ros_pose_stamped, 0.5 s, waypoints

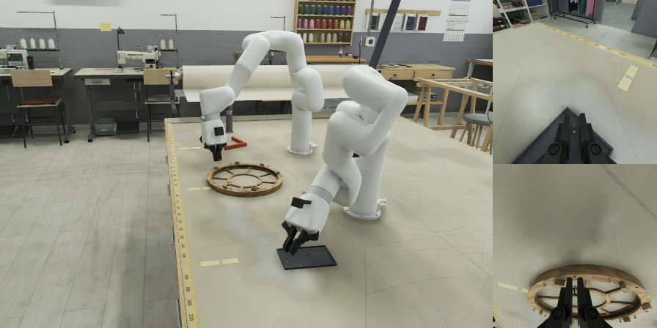R 502 -147 67, -10 35 -93, -90 -42 -6, 6. L 394 561 50, 63 52 -58, 63 -77 0, 12. Camera 728 1462 645, -20 -91 -35, -98 21 2
right_pose: {position: {x: 0.5016, y: -0.1467, z: 0.0667}, orientation: {x: -0.832, y: 0.523, z: 0.138, w: 0.122}}
right_gripper: {position: 0.0062}
left_pose: {position: {x: 0.3939, y: 0.5611, z: 0.0496}, orientation: {x: -0.836, y: -0.299, z: -0.433, w: 0.154}}
left_gripper: {position: 0.0121}

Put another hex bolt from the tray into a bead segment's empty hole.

right_pose: {position: {x: 0.5025, y: -0.1455, z: 0.0588}, orientation: {x: -0.833, y: 0.519, z: 0.144, w: 0.123}}
right_gripper: {position: 0.0001}
left_pose: {position: {x: 0.3940, y: 0.5612, z: 0.0496}, orientation: {x: -0.837, y: -0.299, z: -0.433, w: 0.154}}
